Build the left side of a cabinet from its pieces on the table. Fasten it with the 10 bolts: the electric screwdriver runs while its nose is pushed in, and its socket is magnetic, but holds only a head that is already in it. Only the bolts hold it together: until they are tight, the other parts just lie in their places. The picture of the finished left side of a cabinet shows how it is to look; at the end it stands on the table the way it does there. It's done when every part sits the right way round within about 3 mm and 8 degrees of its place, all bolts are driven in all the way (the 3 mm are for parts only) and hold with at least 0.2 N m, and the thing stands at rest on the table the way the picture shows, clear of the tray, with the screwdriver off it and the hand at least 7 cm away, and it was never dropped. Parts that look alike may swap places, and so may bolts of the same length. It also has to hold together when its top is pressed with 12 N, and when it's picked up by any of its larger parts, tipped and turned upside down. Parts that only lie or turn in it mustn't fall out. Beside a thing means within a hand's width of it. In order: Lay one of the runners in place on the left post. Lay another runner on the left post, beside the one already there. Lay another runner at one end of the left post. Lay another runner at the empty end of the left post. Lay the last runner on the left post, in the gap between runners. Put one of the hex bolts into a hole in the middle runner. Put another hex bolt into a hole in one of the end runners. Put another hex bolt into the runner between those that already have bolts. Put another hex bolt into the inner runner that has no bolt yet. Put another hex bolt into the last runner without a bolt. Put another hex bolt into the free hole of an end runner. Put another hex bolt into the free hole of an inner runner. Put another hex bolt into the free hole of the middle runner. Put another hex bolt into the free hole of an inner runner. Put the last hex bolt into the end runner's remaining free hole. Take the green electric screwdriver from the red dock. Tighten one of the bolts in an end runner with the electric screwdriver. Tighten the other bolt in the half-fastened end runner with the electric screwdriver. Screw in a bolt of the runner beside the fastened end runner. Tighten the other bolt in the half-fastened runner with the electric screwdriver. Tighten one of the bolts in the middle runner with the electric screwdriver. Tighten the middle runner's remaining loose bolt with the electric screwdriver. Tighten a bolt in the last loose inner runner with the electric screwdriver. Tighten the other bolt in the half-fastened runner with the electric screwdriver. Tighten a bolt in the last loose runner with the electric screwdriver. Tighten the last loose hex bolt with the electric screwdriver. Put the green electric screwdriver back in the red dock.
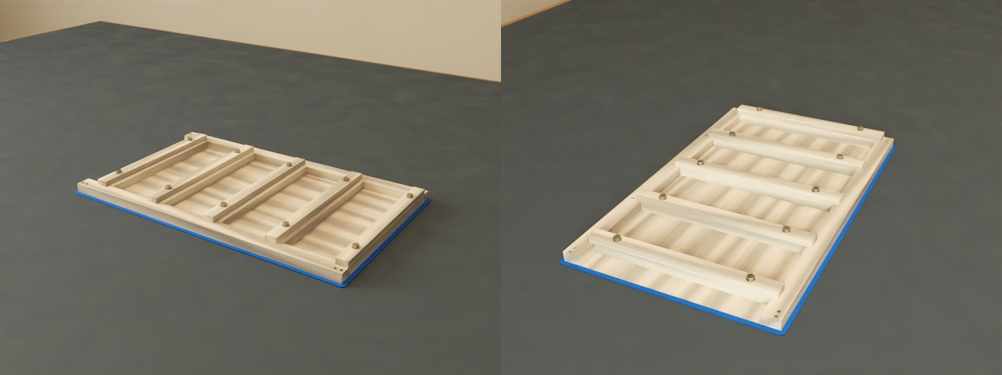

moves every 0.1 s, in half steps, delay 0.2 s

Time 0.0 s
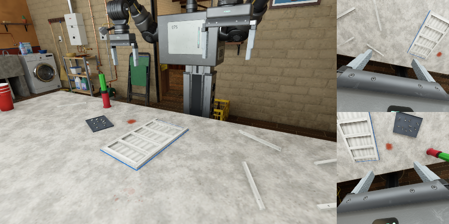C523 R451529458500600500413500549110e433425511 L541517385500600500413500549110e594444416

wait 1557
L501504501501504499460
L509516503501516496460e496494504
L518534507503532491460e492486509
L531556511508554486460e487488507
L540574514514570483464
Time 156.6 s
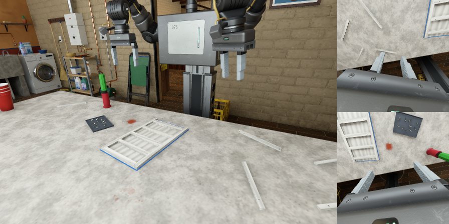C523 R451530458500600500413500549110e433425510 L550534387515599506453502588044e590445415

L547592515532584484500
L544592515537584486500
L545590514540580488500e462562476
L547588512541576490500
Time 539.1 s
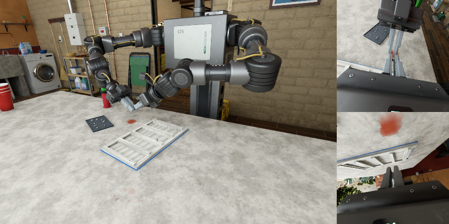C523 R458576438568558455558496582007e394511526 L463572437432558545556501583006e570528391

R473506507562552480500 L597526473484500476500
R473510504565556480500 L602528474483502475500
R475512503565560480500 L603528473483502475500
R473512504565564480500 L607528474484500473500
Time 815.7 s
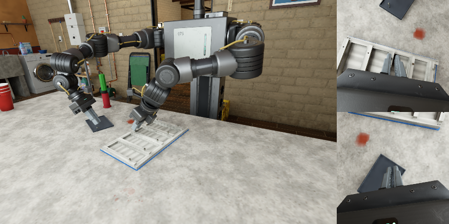C523 R417588433549587492484500401006e410508492 L464586415451581532556501583011e558519392

L605462482503500503500
L606460484
L609462484503500503500
L609464484
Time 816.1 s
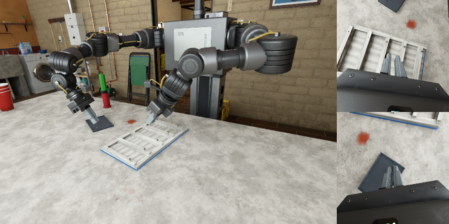C523 R416588433549587492484500401006e411507492 L482578411449580533556501583011e576514386

L607466485504502501500e610476499
L596468488504502501500
L575474490
L551482491
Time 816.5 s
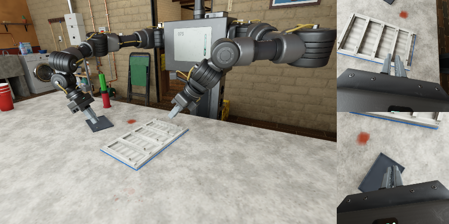C523 R416588433549587492484500401006e411507492 L503571408448578534556501583011e599511384

R500500500 L525492494
L508498497
L500500500
hold
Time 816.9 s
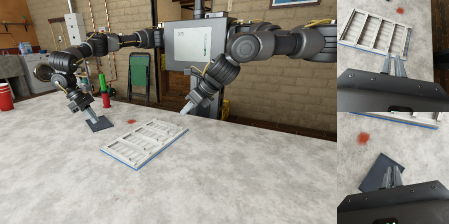C523 R416588433549587492484500401006e411507492 L512568407448578535556501583011e610508385

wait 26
R501502501
R506510500
R510518499
R516528498501498499500
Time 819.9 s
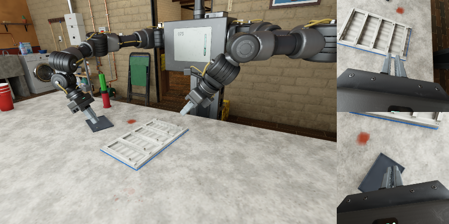C523 R416588433549587492484500401006e410507492 L512568407448578535556500583011e610508385

R516532498
R513526499
R507514499
hold
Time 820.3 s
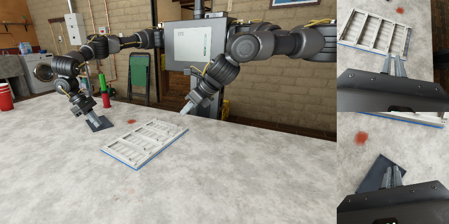C523 R419593433549587493485500401006e412510491 L512568407448578535556500583011e610508385

hold
hold
hold
hold
hold
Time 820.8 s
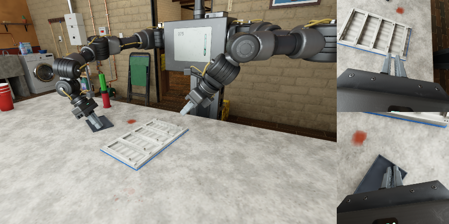C523 R419594433549587493485500401006e412511491 L512568407448578535556500583011e610508385

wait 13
R501504501500500500494
hold
hold
hold
R501504501
hold
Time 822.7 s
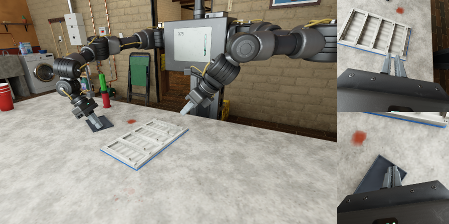C523 R419594432549587492485500401002e411511491 L512568407448578535556500583011e610508385

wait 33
L499500501
R501496501 L489500506
R503488500499496501500 L475498514501500501500
R507476501489486500500 L451498530
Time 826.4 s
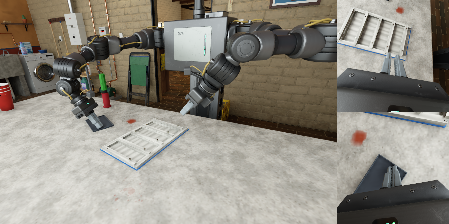C523 R419594432549587492485500401002e411511491 L512568407448578535556500583011e610508385

R513470507477472500500 L431498544
R520472514463454500500 L415496554e411502493
R527480515451438502500 L408494556
R531486514443432503500 L407496557
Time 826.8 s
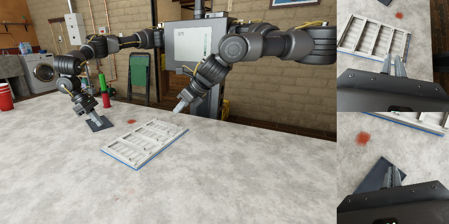C523 R421590433549587491494493400002e408509495 L504568412448577535556500583011e602509384

R533488513442432505500 L408498556
R533486513439430507500 L408496556500500503500e401502512
R531486517438430509500e473492552 L411496556
R531486517438432512500 L414496556
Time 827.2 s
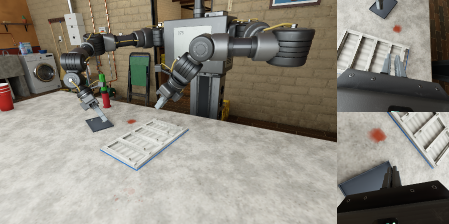C523 R427587436553583483538459417002e401507506 L485567423448578536556500583011e582510385

R531482517436434513500 L414494556501500501500
R533486518436434513500 L415500554
R531486517436436516500 L415502551
R531486517435438517500 L425508544
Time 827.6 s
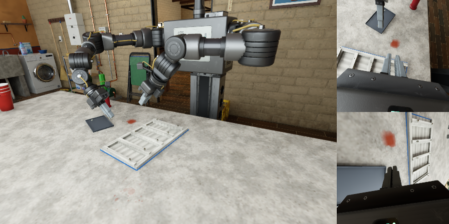C523 R433584439556578474571438467002e397505516 L467566435447577536556500583011e562510389

R533486515434438519500 L442516533
R533486518434438522500 L465518521
R533486518434442524500 L482514510
R533484515434444524500 L494508503
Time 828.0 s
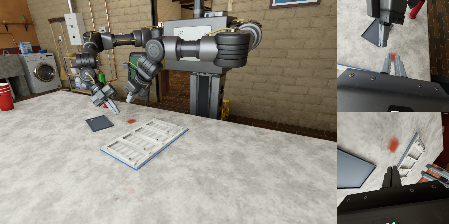C523 R440582442560572466580447529002e394505524 L452568444447577536556500583011e547511396

R531486514438448523500 L499504501
R523490511452460520500e496496518
R517494508466474514500 L500500500e501494499
R509494503482486507500
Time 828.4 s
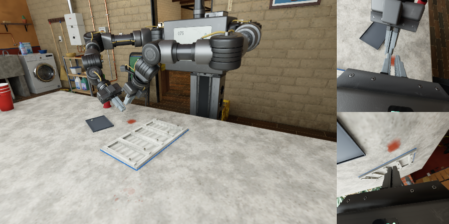C523 R446579445563566459565484574002e392506531 L450570445447577536556500583011e544513398

hold
hold
hold
hold
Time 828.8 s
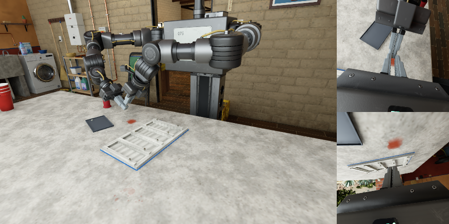C523 R448577446564563457555501583002e392504532 L450570445447577536556500583011e544512398

hold
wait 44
L499502501
L494508503500500503500
L490512504
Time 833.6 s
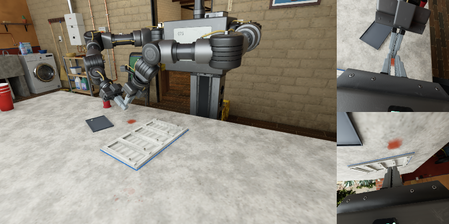C523 R448577446564563457555500583002e392504532 L450570445447577536556500583011e544512398

L489514506
L492512506
L496508504
L499504501500498500500
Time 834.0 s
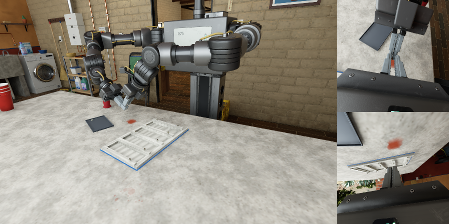C523 R448578446564563457555500583002e392504532 L448572446446576536556500583011e543514399

R500500500
L500500500
L500498500500500500489
hold
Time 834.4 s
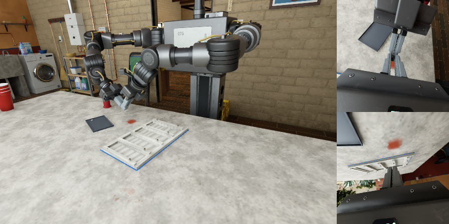C523 R448578446564563457555500583002e392504532 L447573446446576536556500583011e543515399

hold
hold
L500500500
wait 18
L500500500500500500514
L500500500500500500505
hold
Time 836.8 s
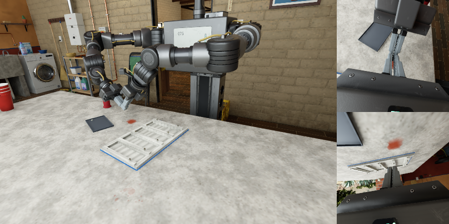C523 R448578446564563457556500583002e392504532 L447573446446576536556500583006e543515399

hold
hold
hold
hold
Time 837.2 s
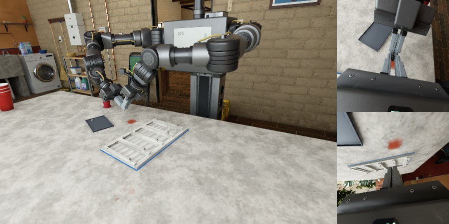C523 R448578446564563457555500583002e392504532 L447573446446576536556500583011e543515399

hold
hold
hold
L500500500500500500489
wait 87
R501500501500500500514
R501500501500500500507
hold
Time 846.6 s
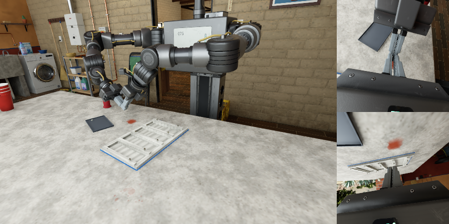C523 R448578446564563457556500583002e392504532 L447573446446576536556500583006e543515399

L500500500
R496498501 L501500499
R490494504 L504498496
R479490510507504501500 L507498484
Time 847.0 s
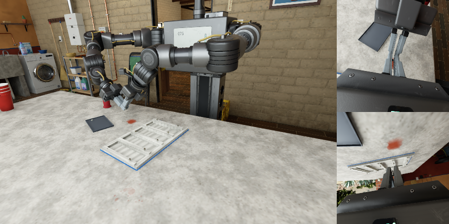C523 R448578446564563457556500583007e392504533 L447573446446576536556500583006e543515399

R462488516517510506500 L507500462
R442494516531520511500 L508506435
R425506516545530517500 L508514412
R414516513554540522500 L508520401
